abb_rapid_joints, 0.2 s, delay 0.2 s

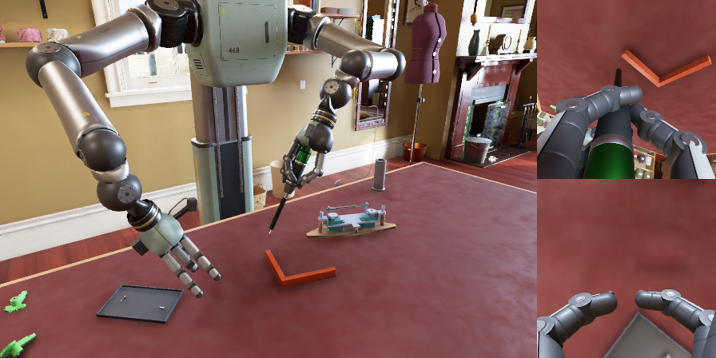R joints 54 64 -82 78 -57 20 101, 475 -367 818, 0 50 -86, 100 0 0, 15, tips 0 -18 129, 23 100 132, 0 15 130, -23 103 129. L joints 66 24 -78 100 -63 -13 -1, 485 -82 955, 4 -52 -85, 92 36 -18, 22, tips 0 10 145, 23 5 140, 0 -30 149, -23 1 142. Torso joints 820. Base. Camera 1122 -569 1256, -79 50 -35, 54 84 -2
T_ROB_R: MoveAbsJ [54.0,63.6,-81.9,77.5,-56.9,19.9,100.7], vmax, fine, tool0;
T_ROB_R: g_MoveTo 15.3;
T_ROB_R: Set_thumb [0.0,-17.6,129.2];
T_ROB_R: Set_index [23.0,99.9,131.6];
T_ROB_R: Set_middle [0.0,15.4,130.3];
T_ROB_R: Set_ring [-23.0,102.7,129.1];
T_ROB_L: MoveAbsJ [65.6,23.8,-78.4,99.7,-63.0,-12.8,-1.2], vmax, fine, tool0;
T_ROB_L: g_MoveTo 22.4;
T_ROB_L: Set_thumb [0.0,9.9,145.2];
T_ROB_L: Set_index [23.0,4.7,140.1];
T_ROB_L: Set_middle [0.0,-30.2,148.8];
T_ROB_L: Set_ring [-23.0,1.0,142.3];
Set_torso [819.8];
Set_base [0.0,0.0,0.0];

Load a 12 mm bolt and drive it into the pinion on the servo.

T_ROB_R: MoveAbsJ [53.9,63.6,-81.9,77.4,-56.8,19.8,100.7], vmax, fine, tool0;
T_ROB_R: Set_thumb [0.0,-17.6,129.3];
T_ROB_R: Set_index [23.0,103.7,127.8];
T_ROB_R: Set_middle [0.0,15.5,130.2];
T_ROB_R: Set_ring [-23.0,102.7,129.3];
T_ROB_L: MoveAbsJ [83.5,24.1,-90.4,102.8,-73.2,-4.8,-2.7], vmax, fine, tool0;
T_ROB_L: g_MoveTo 7.2;
T_ROB_L: Set_thumb [0.0,-13.4,132.8];
T_ROB_L: Set_index [23.0,3.9,140.1];
T_ROB_L: Set_middle [0.0,8.5,133.8];
T_ROB_L: Set_ring [-23.0,0.7,142.4];
Set_torso [821.1];
Set_base [0.0,0.1,0.0];
